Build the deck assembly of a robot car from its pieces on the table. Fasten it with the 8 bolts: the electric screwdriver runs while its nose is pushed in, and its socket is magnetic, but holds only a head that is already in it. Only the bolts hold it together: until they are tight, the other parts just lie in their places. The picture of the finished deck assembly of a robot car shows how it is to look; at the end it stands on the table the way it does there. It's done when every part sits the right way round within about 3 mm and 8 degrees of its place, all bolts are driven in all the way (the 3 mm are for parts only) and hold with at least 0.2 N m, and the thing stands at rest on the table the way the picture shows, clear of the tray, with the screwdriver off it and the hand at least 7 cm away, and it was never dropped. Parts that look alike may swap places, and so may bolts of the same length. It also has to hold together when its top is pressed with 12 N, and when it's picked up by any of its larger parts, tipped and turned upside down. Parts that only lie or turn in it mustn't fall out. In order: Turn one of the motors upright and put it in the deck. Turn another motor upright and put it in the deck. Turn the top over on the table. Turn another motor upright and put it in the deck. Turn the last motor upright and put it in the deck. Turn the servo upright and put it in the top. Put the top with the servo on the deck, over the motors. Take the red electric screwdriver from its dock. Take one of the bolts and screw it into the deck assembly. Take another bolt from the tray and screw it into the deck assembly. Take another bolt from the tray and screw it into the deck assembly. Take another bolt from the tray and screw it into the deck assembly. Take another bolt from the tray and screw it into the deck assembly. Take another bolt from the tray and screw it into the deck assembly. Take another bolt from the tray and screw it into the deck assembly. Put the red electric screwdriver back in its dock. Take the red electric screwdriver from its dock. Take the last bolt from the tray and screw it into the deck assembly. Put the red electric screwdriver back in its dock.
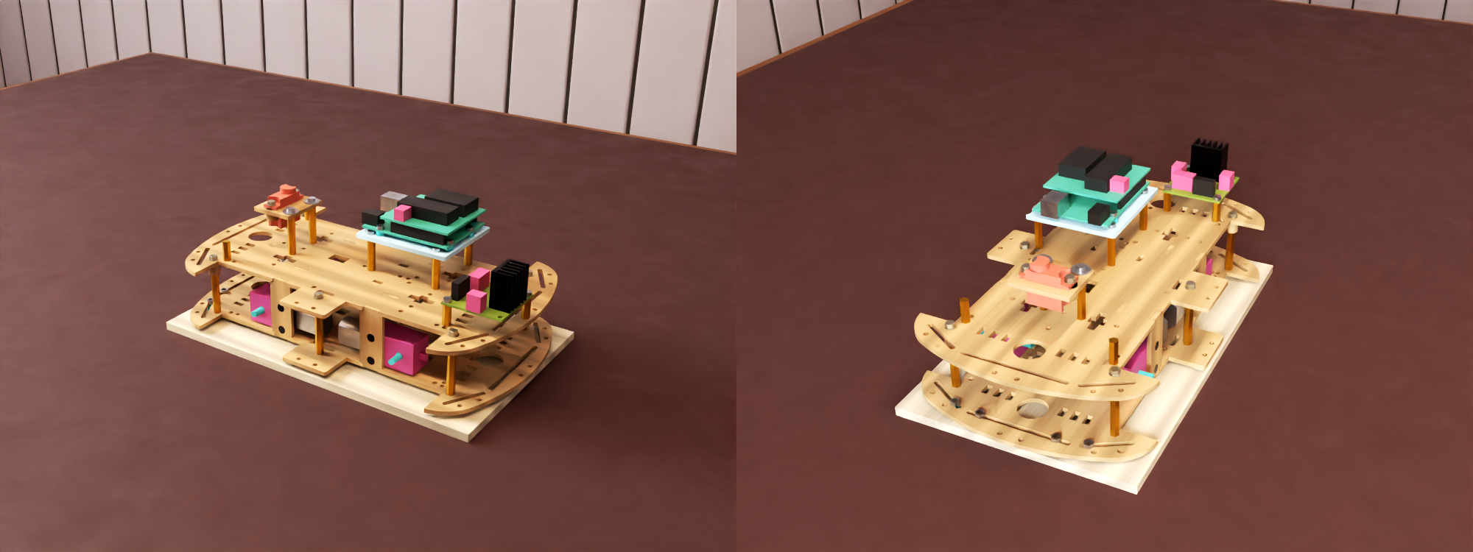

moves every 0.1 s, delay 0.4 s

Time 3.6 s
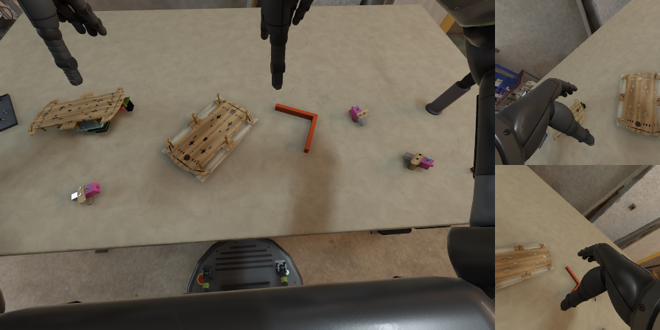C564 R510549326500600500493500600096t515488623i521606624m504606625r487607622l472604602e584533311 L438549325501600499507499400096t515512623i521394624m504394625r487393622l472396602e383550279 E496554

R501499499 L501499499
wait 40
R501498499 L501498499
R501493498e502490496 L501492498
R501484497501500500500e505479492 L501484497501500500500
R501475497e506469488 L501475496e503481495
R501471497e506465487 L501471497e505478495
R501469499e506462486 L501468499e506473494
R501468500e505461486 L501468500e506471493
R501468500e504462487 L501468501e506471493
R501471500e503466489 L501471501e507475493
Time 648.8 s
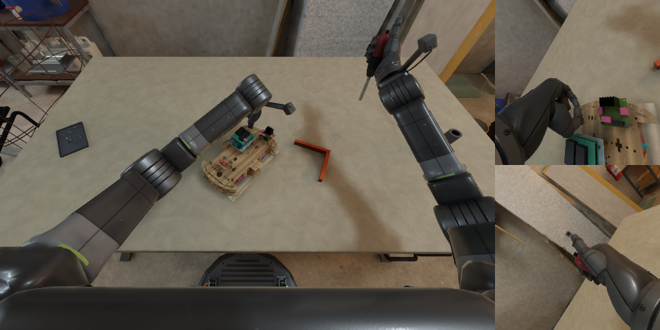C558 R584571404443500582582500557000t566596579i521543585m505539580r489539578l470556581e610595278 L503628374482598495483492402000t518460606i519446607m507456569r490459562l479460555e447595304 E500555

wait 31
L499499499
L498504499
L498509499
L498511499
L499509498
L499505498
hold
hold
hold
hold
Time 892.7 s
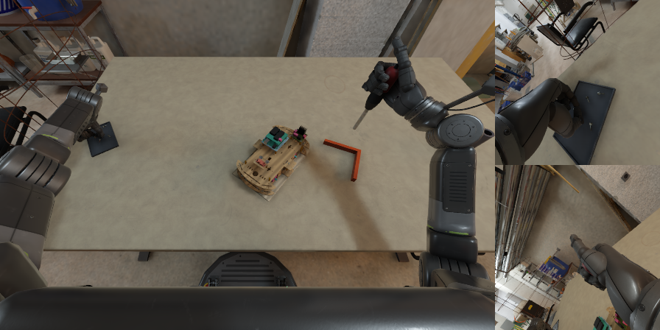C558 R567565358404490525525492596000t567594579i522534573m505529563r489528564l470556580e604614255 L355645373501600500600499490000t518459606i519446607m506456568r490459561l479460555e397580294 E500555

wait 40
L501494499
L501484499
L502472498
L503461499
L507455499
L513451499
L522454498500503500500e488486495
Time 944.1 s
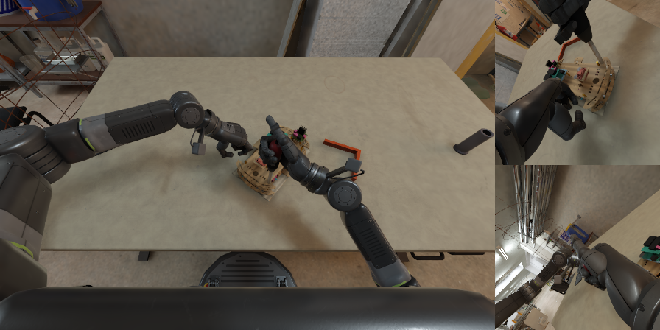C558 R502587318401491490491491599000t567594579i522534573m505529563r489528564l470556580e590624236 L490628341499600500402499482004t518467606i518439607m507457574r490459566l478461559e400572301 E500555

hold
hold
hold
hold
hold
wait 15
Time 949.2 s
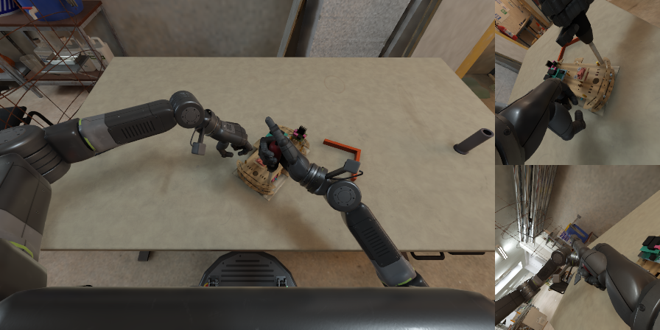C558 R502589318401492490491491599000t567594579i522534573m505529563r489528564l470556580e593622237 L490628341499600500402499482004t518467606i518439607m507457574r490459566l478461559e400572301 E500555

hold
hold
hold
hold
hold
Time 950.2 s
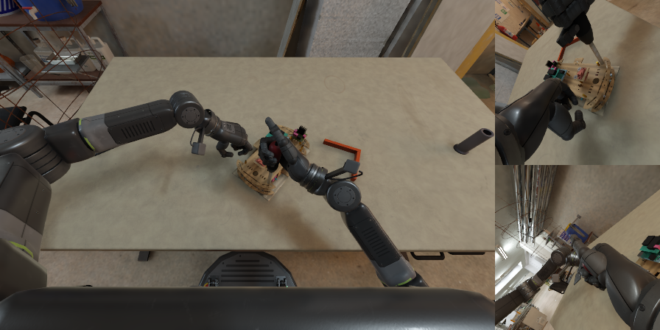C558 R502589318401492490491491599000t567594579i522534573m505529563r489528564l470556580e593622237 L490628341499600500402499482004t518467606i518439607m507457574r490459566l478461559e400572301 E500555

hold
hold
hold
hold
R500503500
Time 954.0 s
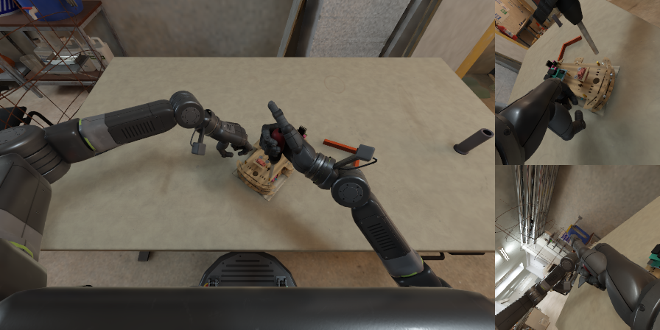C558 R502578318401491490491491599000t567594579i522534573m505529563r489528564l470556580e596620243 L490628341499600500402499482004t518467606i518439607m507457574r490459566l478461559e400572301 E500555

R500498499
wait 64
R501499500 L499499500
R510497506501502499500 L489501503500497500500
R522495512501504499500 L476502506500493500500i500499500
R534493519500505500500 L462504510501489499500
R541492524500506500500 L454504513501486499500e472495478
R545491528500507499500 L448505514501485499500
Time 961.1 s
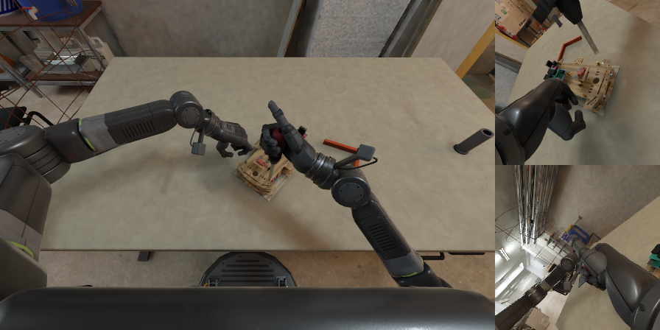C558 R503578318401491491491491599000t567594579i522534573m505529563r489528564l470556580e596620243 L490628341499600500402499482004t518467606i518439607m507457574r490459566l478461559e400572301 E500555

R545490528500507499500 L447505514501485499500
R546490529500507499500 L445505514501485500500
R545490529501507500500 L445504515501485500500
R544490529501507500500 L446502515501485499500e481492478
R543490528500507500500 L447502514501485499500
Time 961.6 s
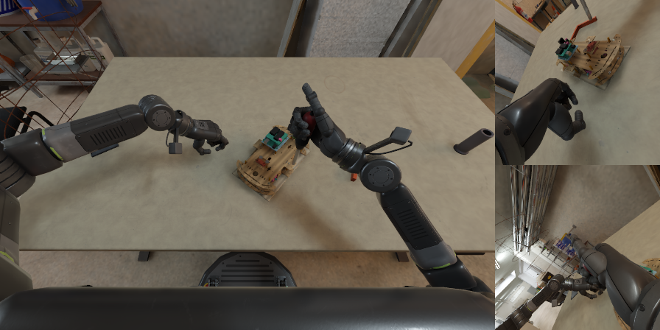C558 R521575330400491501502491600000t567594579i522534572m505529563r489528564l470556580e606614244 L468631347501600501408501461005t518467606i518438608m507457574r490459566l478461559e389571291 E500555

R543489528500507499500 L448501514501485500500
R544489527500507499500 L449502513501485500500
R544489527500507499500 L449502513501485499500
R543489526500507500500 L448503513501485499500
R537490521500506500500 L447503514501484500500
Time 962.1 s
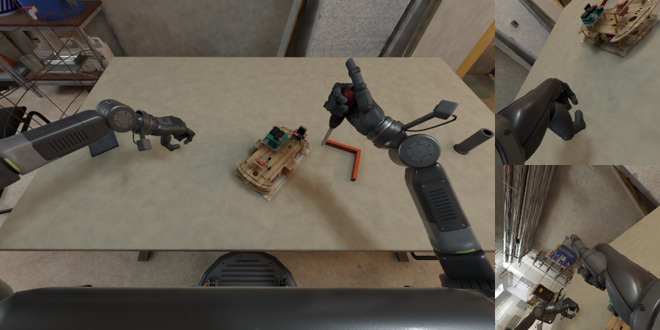C558 R544570346401491513513491599000t567594579i522534572m505529563r489528563l469556580e610610247 L441633355502600502421503438005t518467606i518438608m507457574r490459566l478461559e378568279 E500555

R527493514500505499500 L448503514501485500500t500501500e495496493
R516496507500503499500 L447503513501485499500
L449503512501485499500
L449504512501485500500
L448504513501485500500
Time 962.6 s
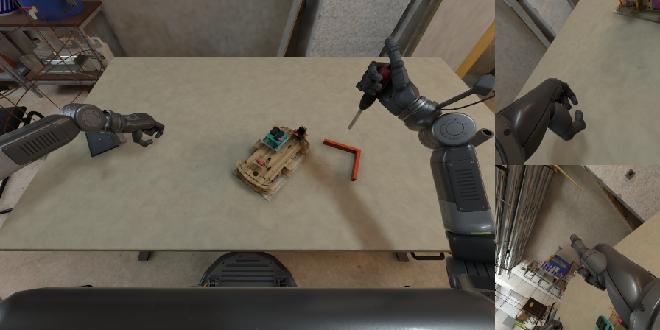C558 R565565359403491523524491597000t567594579i522534572m505529563r489528563l470556580e612607253 L415634361502600504441504419005t518467606i518438608m507457574r490459566l478461559e373567271 E500555

L449504512501485500500
L449504512501485500500
L449504513501485500500e507504510
L451503514501486499500
L458502512501488500500
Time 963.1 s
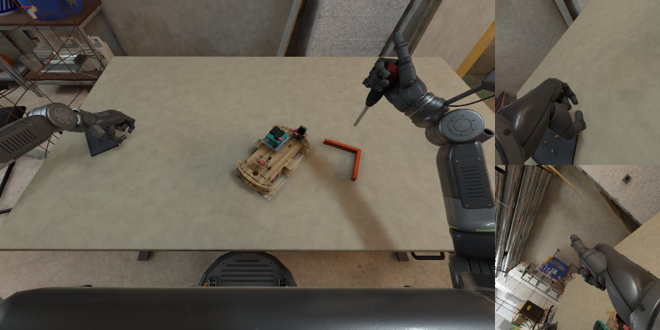C558 R568564360404491525526490596000t567594579i522534572m505529563r489528563l470556580e613606254 L388636368502600506464506407005t518468606i518438608m507457574r490459566l478461559e373567270 E500555

L470502508501491500500
L484499504501495501500
R501498499 L494498501
hold
hold
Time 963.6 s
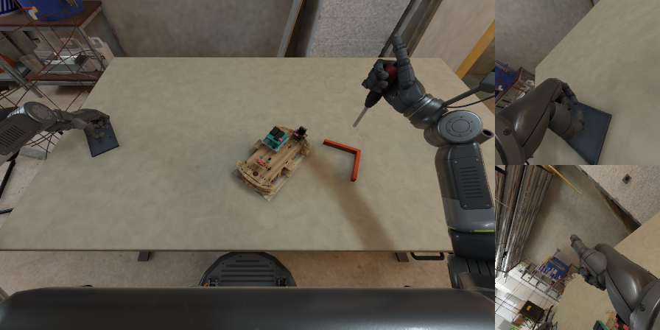C558 R567565360404491525526490596000t567594579i522534572m505529563r489528563l470556580e613606254 L364639374502600507487507401005t518468606i518438608m507457574r490459566l478461559e377570275 E500555

hold
hold
hold
hold
hold
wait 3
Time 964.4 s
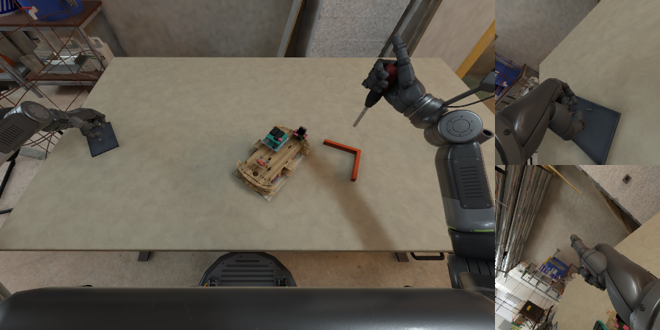C558 R568565360404491525526490596000t567594579i522534572m505529563r489528563l470556580e613606254 L361639375501600508490508401005t518468606i518438608m507457574r490459566l478461559e378571277 E500555

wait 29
L502500498499500500500t500503500i500496500
L506503493496500500500t499507500i499493500
L510506489494500501500t499503500i499497500
L510508489494499501500t499506501i499494500
L508510492496500500500t500505500
L504510496498500500500t500504500
L502510498
L501505500
hold
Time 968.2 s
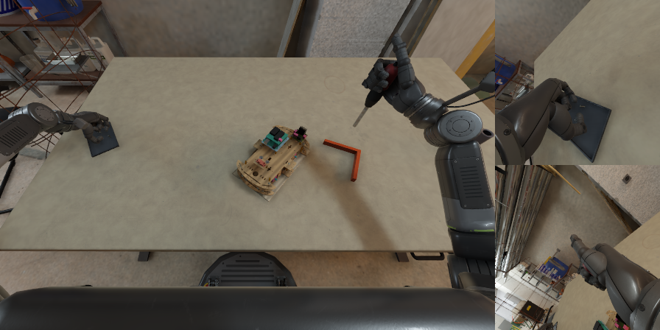C558 R568565360404491525526490596000t567594579i522534572m505529563r489528563l470556580e613606254 L364642372500600501490501400014t517474607i517432608m507457574r490459566l478461559e377570276 E500555

hold
hold
hold
hold
L500500499
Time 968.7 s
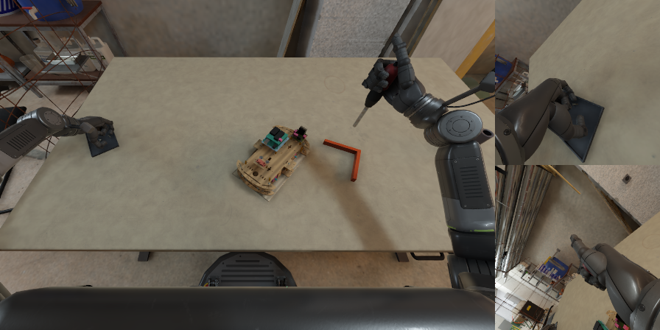C558 R568565360404491525526490596000t567594579i522534572m505529563r489528563l470556580e613606254 L366646371500600499490499400020t517477607i517429608m507457574r490459566l478461559e378572277 E500555

L500501499
L500502499
L501501499
L501501499
hold
L500500498
L499500497
L498500496
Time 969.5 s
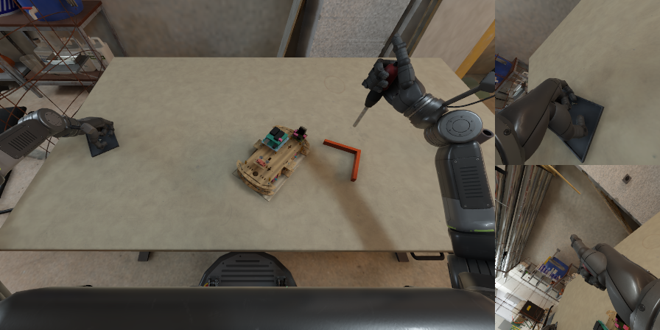C558 R568565360404491525526490596000t567594579i522534572m505529563r489528563l470556580e613606254 L365647371500600499490499400020t517477607i517429608m507457574r490459566l478461559e378572277 E500555

L498499496
L497499496
L497499496
L498499496
L498499496
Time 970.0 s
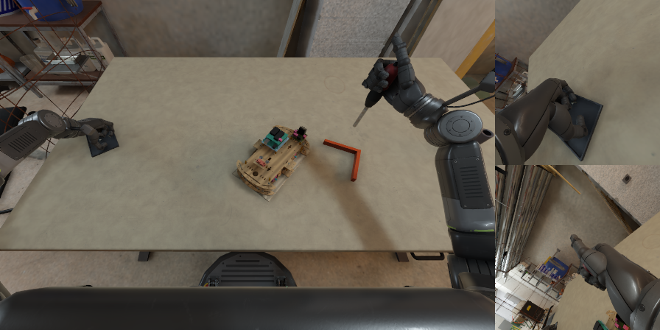C558 R568565360404491525526490596000t567594579i522534572m505529563r489528563l470556580e613606254 L365648370500600499490499400020t517477607i517429607m507457574r490459566l478461559e378573276 E500555

L499500497
hold
hold
hold
hold
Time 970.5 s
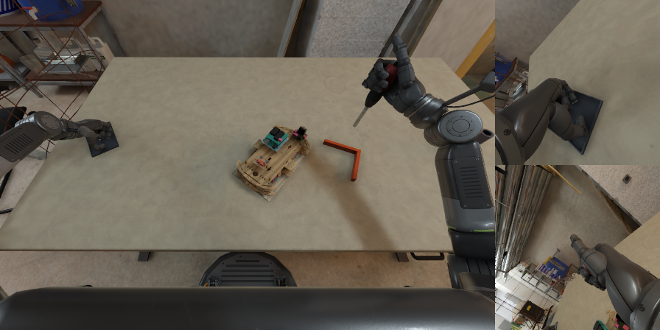C558 R568565360404491525526490596000t567594579i522534572m505529563r489528563l470556580e613606254 L364648369500600499490499400020t517477607i517429607m507457574r490459566l478461559e377572275 E500555

Li500499501
hold
Le506525493
L500498499t500497500i500502501
L497492500t500495500i500505500
L494483502t500498499i500502499
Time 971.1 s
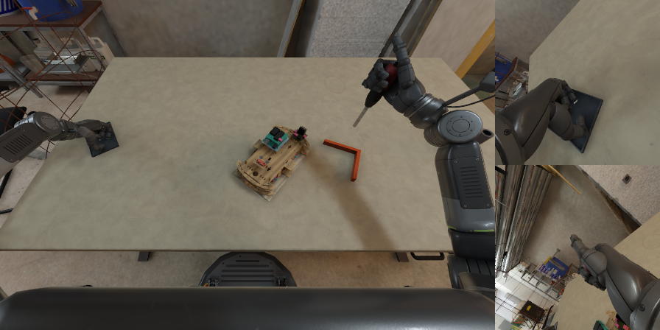C558 R568565360404491525526490596000t567594579i522534572m505529563r489528563l470556580e613606254 L364648368500600500491500400020t517477607i517429607m507457574r490459566l478461559e377572275 E500555

R500498499 L493477507t501492497i502508496m500500498r500500498l501499499
L491478509t502485494i503514493m500500497r500500497l501500497
L494486506t502481492i503517492m500500497l501500497
Lt502484494i502513495m500500497r500500497l500500497
Lt501490497i501508499m500500497r500500497l500500498
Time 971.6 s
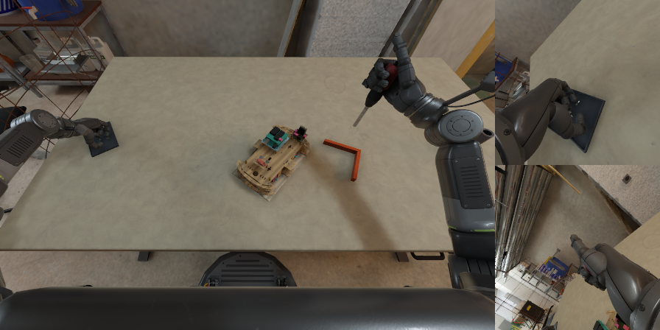C558 R568565360404491525526490596000t567594579i522534572m505529563r489528563l470556580e613606254 L363645369500600499490499400015t517474606i517432608m507457574r490459566l478461559e378577273 E500555

Li501507499m500500497r500500497l500499498
Lt499509503i498493505m500500502r500500502l500500502
Lt499510503
hold
Lt500504502m500500502r500500502l500500502
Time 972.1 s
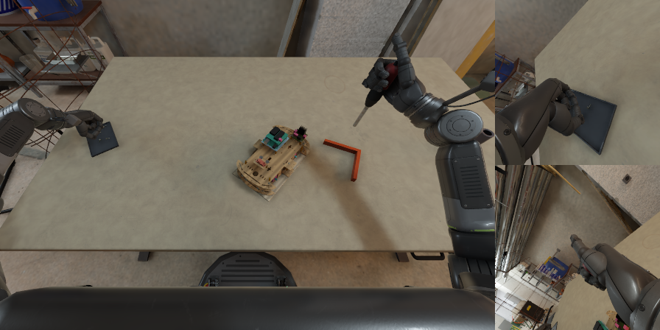C558 R567565360404491525526490596000t567594579i522534572m505529563r489528563l470556580e613606254 L360639371500600499490499400000t519458602i520446603m507457569r490459561l479461555e379576276 E500555

Lt500501501m500500502r500500502
Lm500500502r500500502l500500502
Lm499500502r500500502
hold
hold
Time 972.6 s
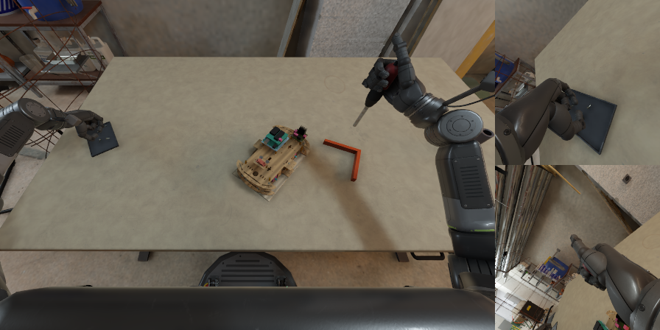C558 R567565360404491525526490596000t567594579i522534572m505529563r489528563l470556580e613606254 L360639371500600499490499400004t518467606i518439608m507457572r490460564l479461558e379576276 E500555

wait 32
L498499501500499500500
L493499506502496500500
L487499510504492500500
L481500514505489500500
L479500515505488500500
L482499514504490500500
L488498509503493500500
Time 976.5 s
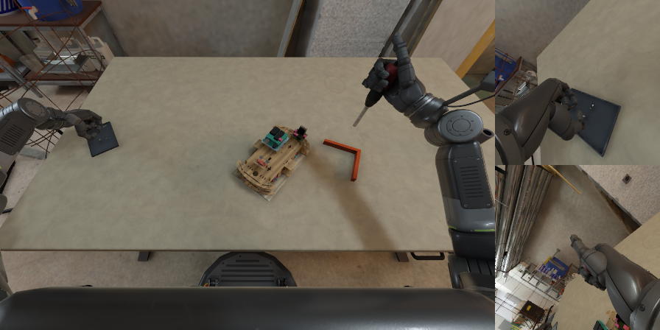C558 R567565360404491525526490596000t567594579i522534572m505529563r489528563l470556580e613606254 L358639373500600501494501400004t518467606i518439608m506457574r490460566l479461559e379576277 E500555

L494498504
hold
hold
hold
hold
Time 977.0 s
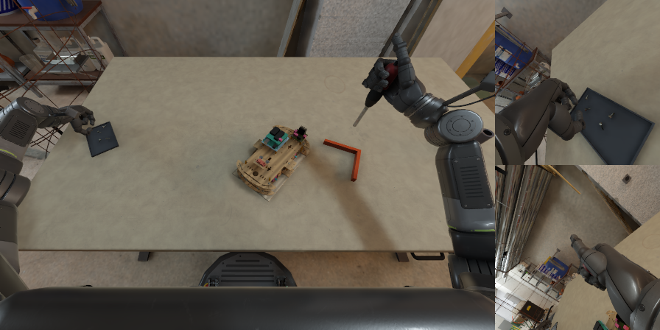C558 R567565360404491525526490596000t567594579i522534572m505529563r489528563l470556580e613606254 L350640379501600507510507401004t518467606i518439608m506457574r490460566l479461559e385576285 E500555

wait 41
L500498500499495500500t500501500i500499500
L501499499494485499500
L503502499492480499500
L506509501495486500500
L509515502498494500500
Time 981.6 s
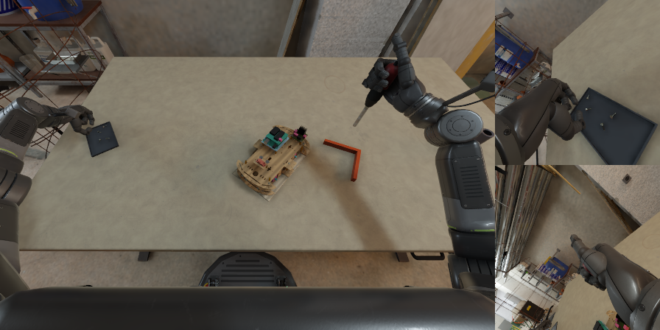C558 R567565360404491525526490596000t567594579i522534572m505529563r489528563l470556580e613606254 L350640380500600508511508401004t518467606i518439608m506457574r490460566l479461559e386576286 E500555

L507516501
L503511500
hold
hold
hold
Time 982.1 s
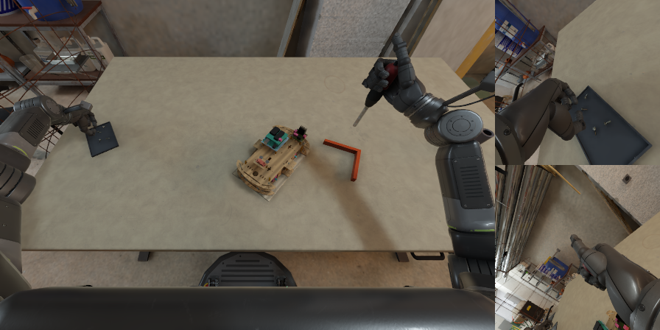C558 R567565360404491525526490596000t567594579i522534572m505529563r489528563l470556580e613606254 L352644380501600499532499405006t517468606i518438608m506457574r490460566l479461559e387576288 E500555

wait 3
L501500499
L501502499
L501503499
L500502499
L500502499
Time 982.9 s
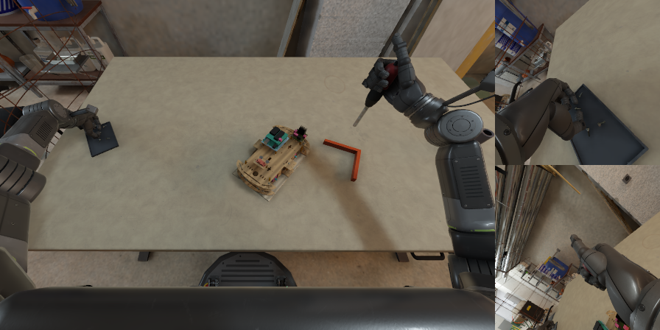C558 R567565360404491525526490596000t567594579i522534572m505529563r489528563l470556580e613606254 L353647380501600499532499405006t517468606i518438608m506457574r490460566l479461559e389577289 E500555

hold
hold
Li499500501
hold
Li499500502
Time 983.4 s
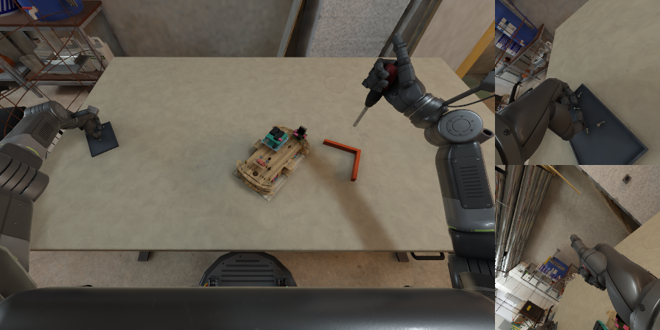C558 R567565360404491525526490596000t567594579i522534572m505529563r489528563l470556580e613606254 L353648380501600500532499405006t518468606i518438607m506457574r490460566l479461559e390578290 E500555

Lt500497500i500502501
L501501499t500498500i500501500
Lt500496499i500503499m500500498r500500498l500500498
Lt501494498i501505498m501500497r500500497
L500500498m501500497l501500497
Lt500497498i500504499m500500497r500500497
Lt500498499i500502500m500500497r500500497l501499498
Li500502500m500500497l500500498
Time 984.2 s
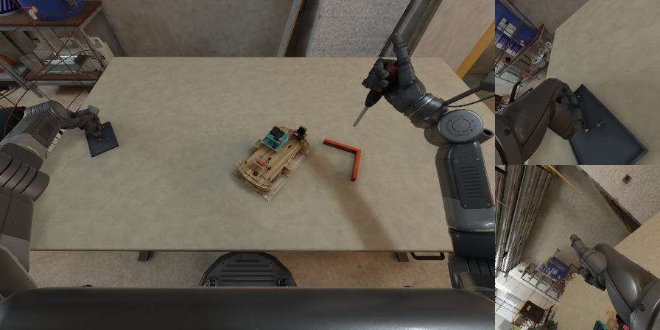C558 R567565360404491525526490596000t567594579i522534572m505529563r489528563l470556580e613606254 L353648381501600500532499405001t518465606i518440607m506457573r490460565l479461558e390578290 E500555

Lt500498500i500502500m500500497r499500497l500500498
L500500499t500497500i500503500m500500497l500500498
Lm500500497r500499497l500499498
Lm500499498l500499498
Lm500499498r500499498
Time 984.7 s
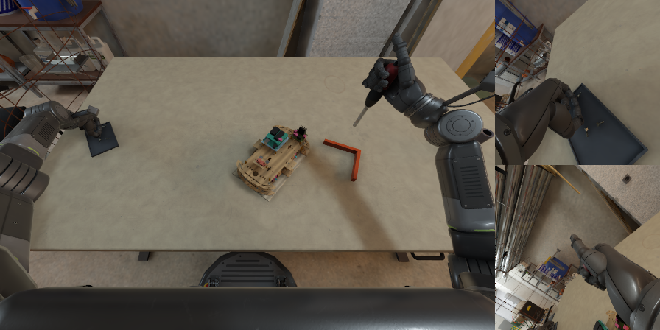C558 R567565360404491525526490596000t567594579i522534572m505529563r489528563l470556580e613606254 L353648380501600499532499405000t518460604i519445605m507457567r491460561l479460555e390578290 E500555

Lt500497499i501503499m500499499r500499498l500499499
Lt500496499i501504499m500499499l500499499
Lr499499499
L501500499t500496498r499499499
hold
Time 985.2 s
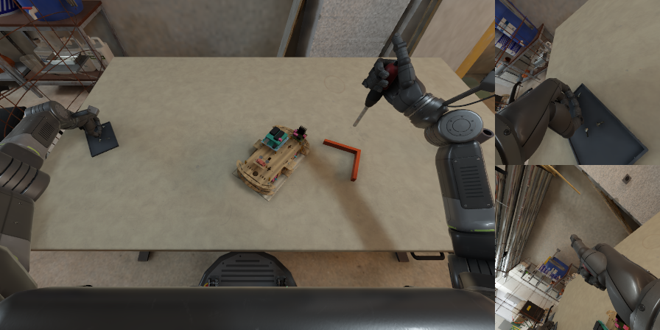C558 R567565360404491525526490596000t567594579i522534572m505529563r489528563l470556580e613606254 L353648380501600499532499405000t518459605i519446606m507456563r490459557l479459552e390578290 E500555

hold
Lr500499500e507513499
hold
Lt500497498i500503498
L499500498t500498499i500502499
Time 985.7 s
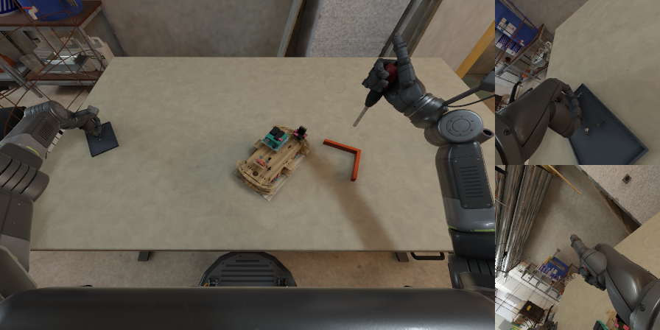C558 R567565360404491525526490596000t567594579i522534572m505529563r489528563l470556580e613606254 L353648380501600499532499405000t518459605i520446607m507455563r490457556l478458551e390578290 E500555

Lt500499499m500500501r500500501l500500501
L499499498t500499500i500501500m500500502r500501501
Lm500501503r500501502l501501502
L499498499r500501502l501501502
L500497499m500501502r500501502l501501502
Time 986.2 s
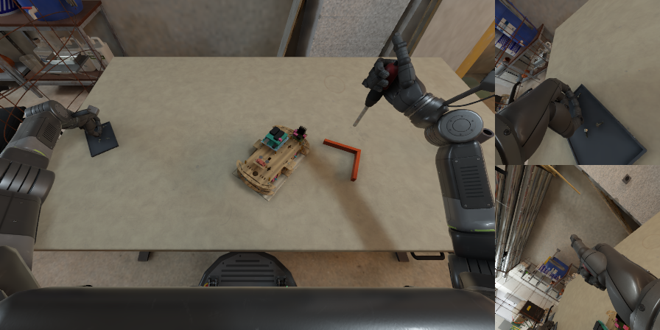C558 R567565360404491525526490596000t567594579i522534572m505529563r489528563l470556580e613606254 L353648380501600500532499405000t518459605i519446607m507455563r490457556l478458551e392581290 E500555

L500496499m500500502r500501502
L500494499m500500502l500500501
L500492499r500500501l500500501
L500492499m500500501r500500501
Lm500500501
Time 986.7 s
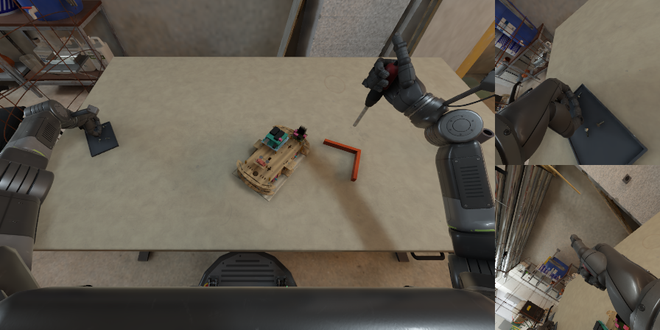C558 R567565360404491525526490596000t567594579i522534572m505529563r489528563l470556580e613606254 L353647380501600499532499405000t518459605i519446607m507456566r490459559l479460554e392581289 E500555

Lr500500501l501500501
hold
hold
Lm500500501
hold
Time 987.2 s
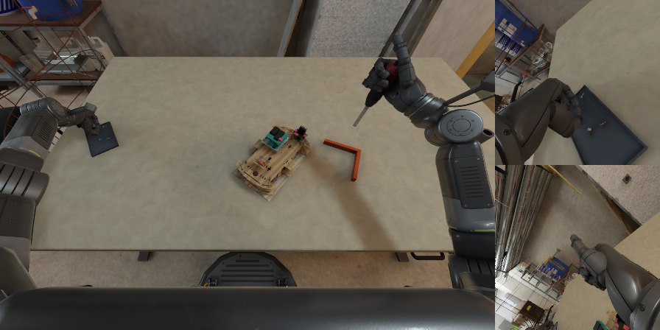C558 R567565360404491525526490596000t567594579i522534572m505529563r489528563l470556580e613606254 L353645380501600499532499405000t518459605i519446607m507456569r490459561l479460555e390580288 E500555

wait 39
L501490499
L503478499
L504466499
L505458498
L510452499
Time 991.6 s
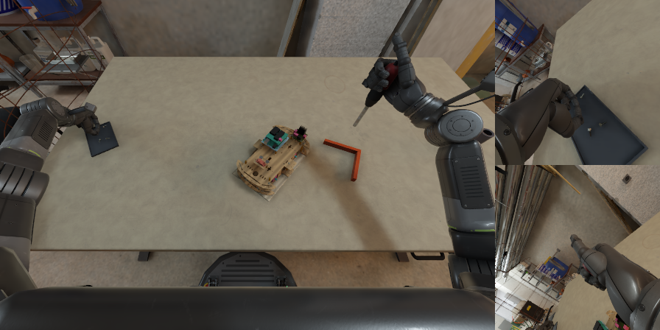C558 R567565360404491525526490596000t567594579i522534572m505529563r489528563l470556580e613606254 L353645380501600499532499405000t518459605i519446607m507456569r490459561l479460556e390580288 E500555

L517449499
L529455499500503500500
L539464498499506500500e491490493
L547477498499508500500
L551487498499508499500
